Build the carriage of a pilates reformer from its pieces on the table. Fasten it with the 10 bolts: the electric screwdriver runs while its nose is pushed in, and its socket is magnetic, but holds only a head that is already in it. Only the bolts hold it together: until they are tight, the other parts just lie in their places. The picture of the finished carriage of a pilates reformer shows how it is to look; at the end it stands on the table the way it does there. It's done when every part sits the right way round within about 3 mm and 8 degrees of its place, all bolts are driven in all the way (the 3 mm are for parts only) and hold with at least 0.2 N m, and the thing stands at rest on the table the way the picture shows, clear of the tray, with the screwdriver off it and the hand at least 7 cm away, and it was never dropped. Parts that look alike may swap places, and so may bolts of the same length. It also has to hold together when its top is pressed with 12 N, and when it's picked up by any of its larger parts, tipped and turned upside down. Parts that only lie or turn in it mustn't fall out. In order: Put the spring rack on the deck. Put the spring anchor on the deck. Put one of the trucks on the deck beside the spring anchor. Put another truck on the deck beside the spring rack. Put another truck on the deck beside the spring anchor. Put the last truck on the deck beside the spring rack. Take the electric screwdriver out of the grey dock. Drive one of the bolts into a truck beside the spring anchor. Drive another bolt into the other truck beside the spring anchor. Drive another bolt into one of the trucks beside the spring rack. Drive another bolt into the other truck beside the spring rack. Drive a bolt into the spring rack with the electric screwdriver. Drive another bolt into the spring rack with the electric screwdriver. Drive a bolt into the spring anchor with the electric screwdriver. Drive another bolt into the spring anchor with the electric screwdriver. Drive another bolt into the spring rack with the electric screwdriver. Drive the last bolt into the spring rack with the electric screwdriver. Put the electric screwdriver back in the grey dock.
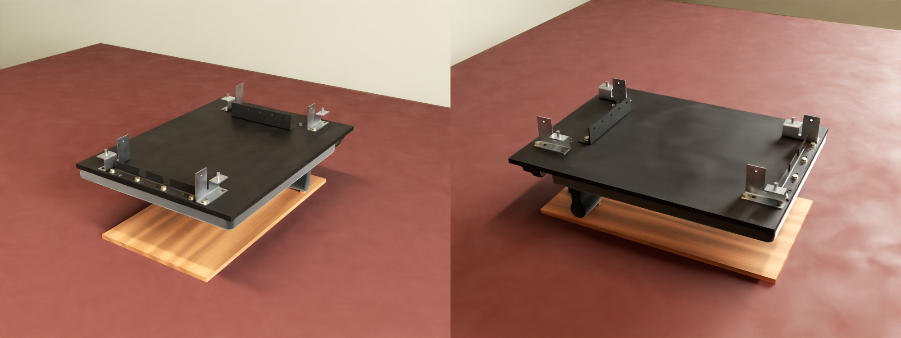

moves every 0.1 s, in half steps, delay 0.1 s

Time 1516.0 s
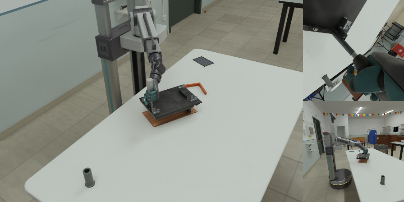C534 R474719578421521442561540432000t536565602i519531574m506529574r492526568l479527568e493690649

Ri501499494r500502488
hold
Rm500500499
hold
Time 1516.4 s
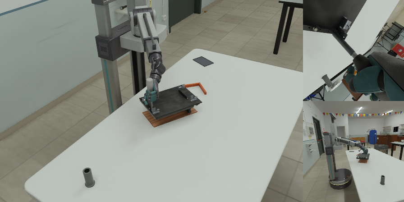C534 R474719578421521442561540432000t536565602i519531574m506529574r491526568l479527568e493690649

hold
hold
hold
hold
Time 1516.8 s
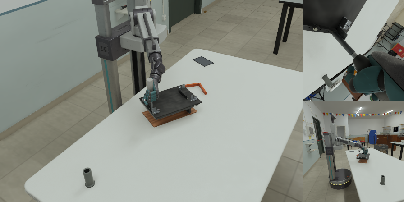C534 R474719578421521442561540432000t536565602i519531574m505529574r491526568l479527568e493690649

hold
Rr501502488
hold
hold
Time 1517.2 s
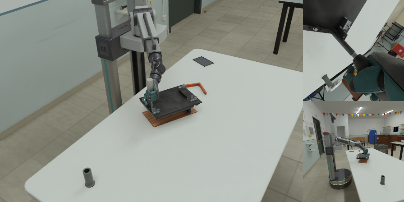C534 R474719578421521442561540432000t536565602i519531574m505529574r492526568l479527568e493690649

hold
hold
hold
hold
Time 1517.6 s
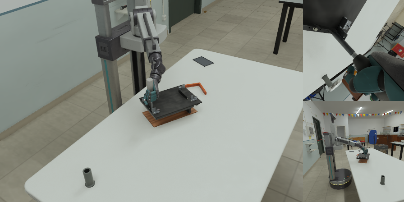C534 R474719578421521442561540432000t536565602i519531574m505529574r492526568l479527568e493690649

hold
Rm500500498
hold
hold
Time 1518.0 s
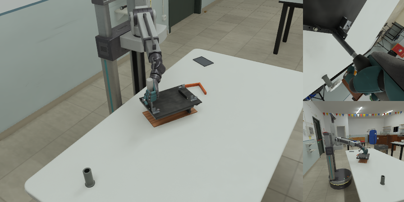C534 R474719578421521442561540432000t536565602i519531574m505529574r492526568l479527568e493690649

Rt498504498
hold
hold
Rr500502488
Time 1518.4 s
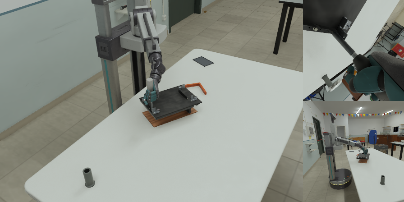C534 R474719578421521442561540432000t536565602i519531574m505529574r492526568l479527568e493690649

hold
hold
hold
Ri501500494
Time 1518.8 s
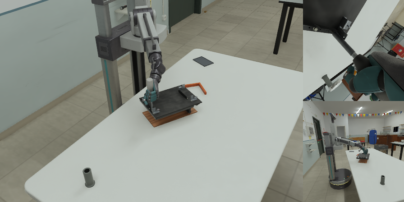C534 R474719578421521442561540432000t536565602i519531574m505529574r492526568l479527568e493690649

hold
hold
hold
hold
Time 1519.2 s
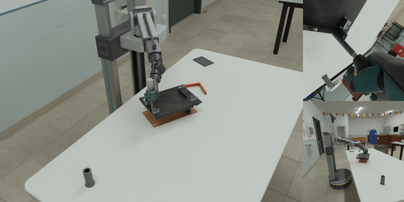C534 R474719578421521442561540432000t536565602i519532574m505529574r492526568l479527568e493690649

Rm501500498
hold
Ri501499494
hold
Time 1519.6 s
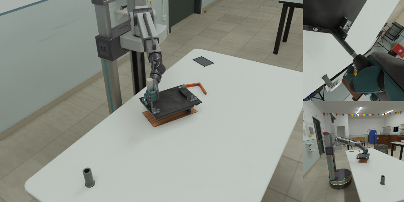C534 R474719578421521442561540432000t536565602i519532574m506529574r492526568l479527568e493690649

hold
hold
hold
hold
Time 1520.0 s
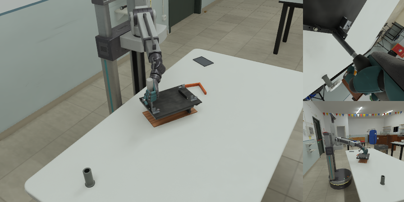C534 R474719578421521442561540432000t536565602i519532574m506529574r492526568l479527568e493690649

R501500502m500500499
R500492500
R498486501
R498486501
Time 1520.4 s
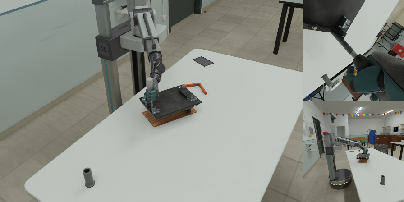C534 R474718578421521442561540432000t536565602i519532574m506529574r492526568l479527568e493689649

Rm499499498l503501486
hold
Ri501498494
R503498501500500500500
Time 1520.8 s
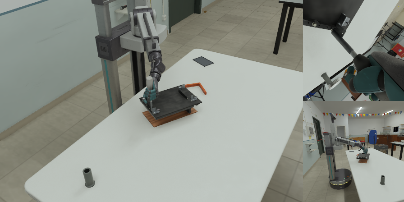C534 R473717578421519442560541431000t536565602i519532574m505528574r492526568l479527568e493688649

hold
hold
Rm500500499
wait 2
Rt498505498m501500498
hold
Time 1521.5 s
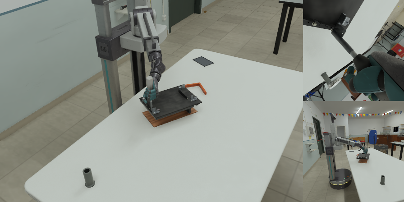C534 R473717578421519442560541431000t536565602i519531574m505529574r492526568l479527568e493688649

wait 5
Rm500501499
Rt497505496
hold
hold
Ri500499493
Rt498504498
Rm499500498
hold
hold
Rm500499498
hold
Rt498503498
hold
Rt498503499
hold
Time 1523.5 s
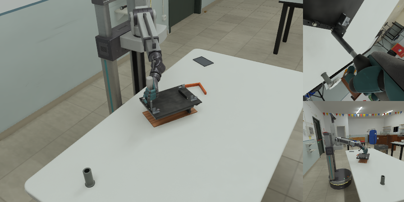C534 R473717578421519442560541431000t536566601i519532573m505529574r492526568l479527568e493688649

hold
Rm501500499
Ri501498494
hold
hold
hold
hold
Ri501499494
hold
hold
Rm500500498
Rt498504497
Rm499500498r500501488
hold
Rt498504498
hold
hold
hold
Ri500499494
hold
Rm501500499
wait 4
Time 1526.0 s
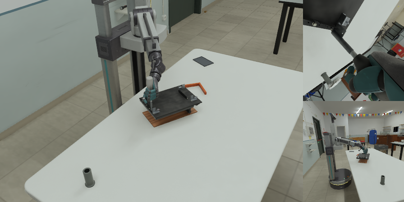C534 R473717578421519442560541431000t536565601i519531573m505529574r492526568l479527568e493688649

hold
Ri501499494
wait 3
Rm500500499
hold
hold
Rm499500498
hold
Rl504501485
R502500499
R505504497
R506506499r501502488
hold
Rm501500499l503501486
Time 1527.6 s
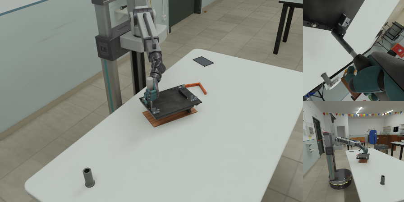C534 R474718578421519442560541431000t536565601i519531573m505529574r492526568l480527568e493689649

hold
hold
hold
hold
Rr500501488
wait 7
R502502499m499500498
R502504499r500502488
R503506501l502501486
R503508501
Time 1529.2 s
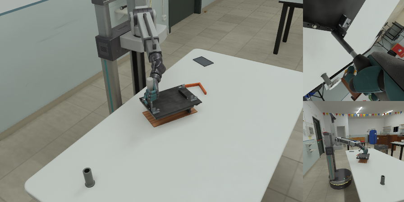C534 R474718578421519442560541431000t536565601i519531573m505529574r492526568l479527568e493689649

hold
Rl503501486
R502504499t498505498m501500498
Ri500499494
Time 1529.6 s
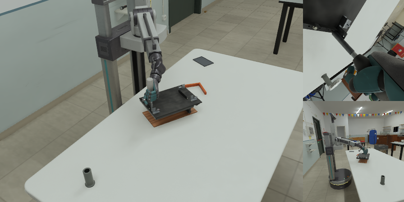C534 R474719578421520442561540432000t536565601i519531574m505529574r492526568l479527568e493690649

R503506501
hold
R503502501
R502504499l503501486
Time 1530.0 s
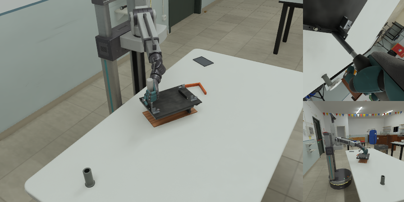C534 R474719578421519442561540431000t536565602i519532574m506529574r492526568l479527568e493690649

hold
hold
R503504501
hold
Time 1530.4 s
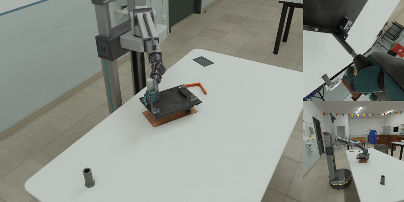C534 R474720578421520442561540431000t536565602i519532574m506529574r492526568l479527568e493690649

R503504501i501499494l504501486
Rm500499499
R502504499
hold
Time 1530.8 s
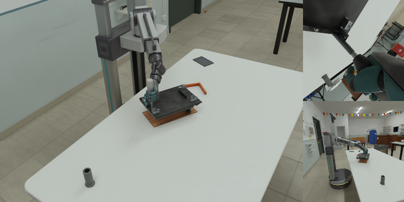C534 R474720578421520442561540431000t536565602i519532574m506529574r492526568l479527568e493691649

R503504501t497504497l503501485
R503504501
Rm500500498
R503504501i501498494
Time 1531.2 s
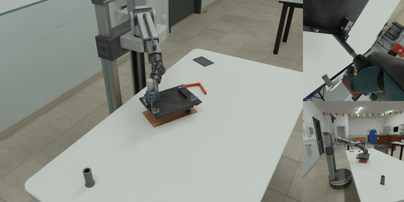C534 R474720578421520442561540431000t536565602i519532574m506528574r492526568l479527568e493691649

hold
R502504499
R502504499
Rt498504498
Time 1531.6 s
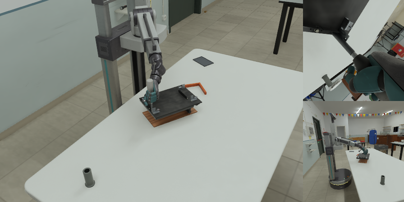C534 R474721578421520442561540431000t536566601i519531574m505528574r492526568l479527568e493691649

R503504501m500501498
R503506501
hold
hold
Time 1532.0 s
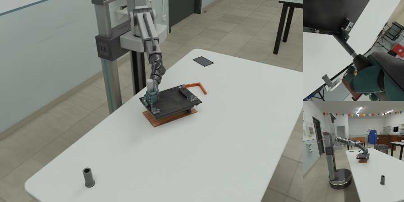C534 R474721578421520442561540431000t536565601i519531574m505529574r492526568l479527568e493691649

hold
hold
Ri501499493
hold
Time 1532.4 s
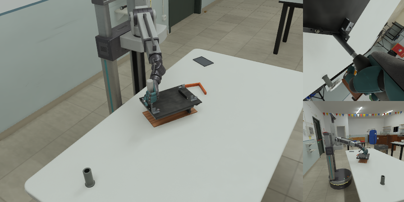C534 R474721578421520442561540431000t536565602i519531574m505529574r492526568l479527568e493691649

R500506500r500501488
hold
Rm500499499
R503504501
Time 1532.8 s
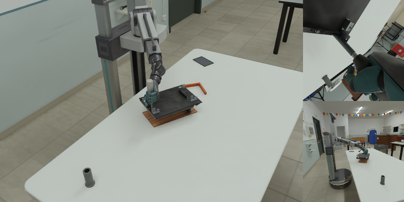C534 R474721578421520442561540432000t536565602i519531574m505529574r491526568l479527568e493692649

hold
hold
Rt499504498
hold
Rm501500498
hold
hold
Rt498504498m500500498
hold
Rr501502488
Ri500499493
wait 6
Ri501499493
hold
hold
hold
hold
Rm499501498
hold
hold
Rm500500498
Rt497505497
R502502499
R502498499
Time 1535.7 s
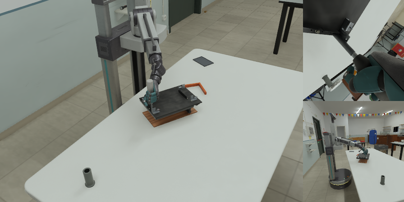C534 R474721578421520442561540431000t536565602i519531574m505529574r492526568l479527568e493692649

R503496501
R501496502m501500498r500501488
R503494501
R503492501t498504498m501499498
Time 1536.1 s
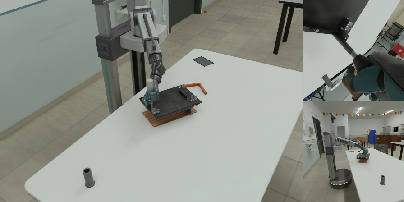C534 R474720578421520442561540431000t536565602i519532574m505529574r492526568l479527568e493691649

R503490501l504501486
R501488502
R498488501
R498486501m500500498
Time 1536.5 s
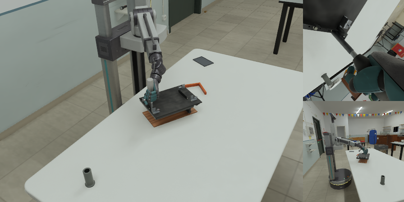C534 R474719578421519442560540431000t536565602i519532573m506529574r492526568l480527568e493690649

R498480501l503501486
R498472504
R498458508
R501452518m499500498
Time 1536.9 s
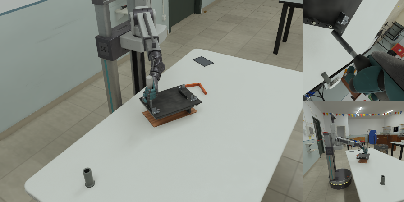C534 R473715578421519442560541431000t536565602i519532573m506529574r492526568l479527568e492686650

R505466536
R506482550
R505492545i501498493
R506496531
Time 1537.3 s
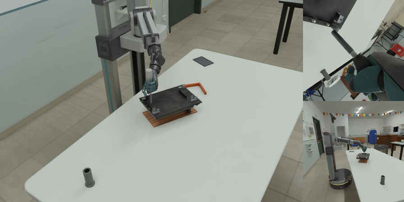C534 R473708585421519441561541431000t536565602i519532573m505529574r492526568l479527568e492680657

R504498514
hold
hold
Rm501500499
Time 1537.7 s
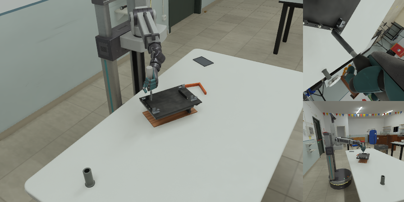C534 R473707589421519442560541431000t536565602i519531574m505529574r492526568l479527568e492680661

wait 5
Ri500499493
hold
Rm499500498
Rt499504498
hold
hold
Rl502501486
hold
Rr501502487
Rl503501486
Rm501499498
hold
Rt498504497
Ri501498494
Rr500501487
Rl503501485
Rm500500498
hold
hold
hold
Rt498503499r500502487
hold
hold
Rm499501499
Rt497504498
Ri500499493
hold
hold
Rm500500498
Rl504501485
hold
Rm501499498
hold
hold
Ri501499493
hold
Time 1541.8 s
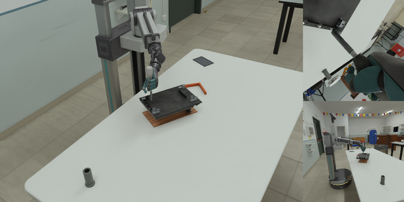C534 R473707589421519442560541431000t536565602i519531574m505529574r491526568l479527568e493680661

hold
Rl503501485
hold
hold
hold
Ri501499494
Rt498504498
hold
Rm500500498
hold
hold
hold
Rl503501485
Rm499500499
Rr499502487
hold
hold
Rr500502487
Rm501500498
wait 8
Rt499504497
Rm500499498
Rr501502487
Rl502500485
Rt498504498
hold
Ri500499493r500502487
Rl503501485
hold
hold
Rm500500499
hold
hold
hold
hold
Ri500499494
Rl503501484
Rt497504498
hold
hold
Rm500501498
hold
hold
Ri501498494l504501484
Rm500500498
hold
Rr499502487
hold
Rm500499498l503501485
Rr500502487
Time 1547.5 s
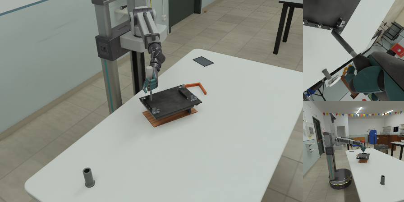C534 R473707589421519442560541431000t536565601i519531574m505529574r491526568l479527568e493680661

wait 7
B500498500
Ri501499493 B499491500
B498482500
B498473500
B497465500
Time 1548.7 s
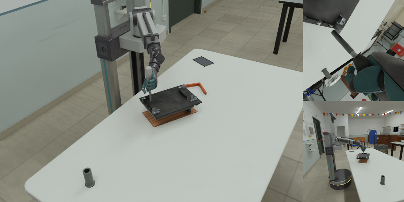C534 R471707587421518442560541431000t536565601i519531573m505529574r491526568l479527568e490680658

B496457500
Rr501502487 B495451500
R501500497 B495445500
Rm500500499 B495441500
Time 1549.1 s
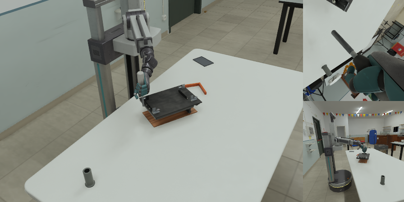C534 R460707573421519442560541431000t536565601i519531573m505529574r492526568l479527568e479680644

Rl503500485 B495438500
B494437500
B494436500
B494438500
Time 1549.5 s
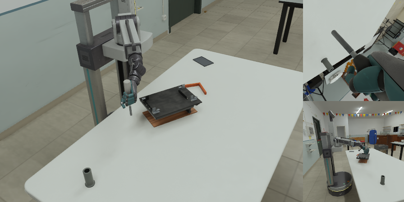C534 R444707553421519442560541431000t536565601i519531573m505529574r492526568l479527568e463680624

Rr500502487 B495441500
B495445500
B496450500
B496457500
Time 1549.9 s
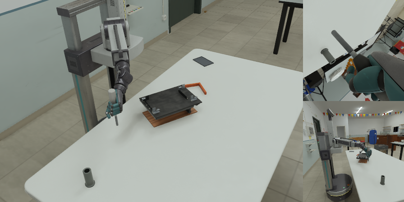C534 R427707533421519442560541431000t536565601i519531573m505529574r492526568l479527568e447680604

B497464500
B497473500
B498482500
Rl503501485 B499491500
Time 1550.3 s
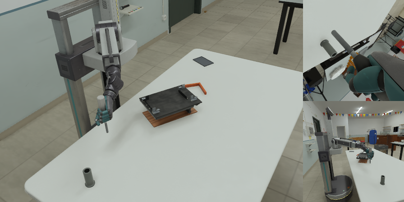C534 R417707520421519442560541431000t536565601i519531573m505529574r492526568l479527568e437680592

Ri500499494m500500498
Rt498505498
hold
hold
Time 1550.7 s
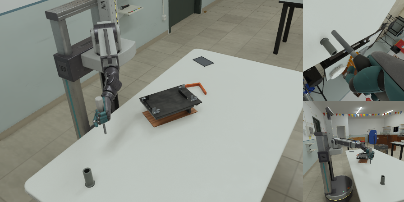C534 R416707519421519442560541431000t536565601i519531573m505529574r492526568l479527568e435680590

hold
hold
Ri501499494l504501486
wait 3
Rr499502487l504501485
hold
Rt498504497l503501485
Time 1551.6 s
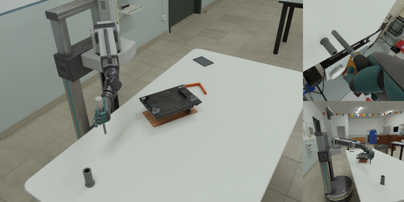C534 R416707519421519442560541431000t536566601i519532574m505529574r491526568l479527568e435680590

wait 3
Rr500503487l503501486
hold
R502498499
R499494491m501500499
R492488479
R483486459502504499500
R477488440
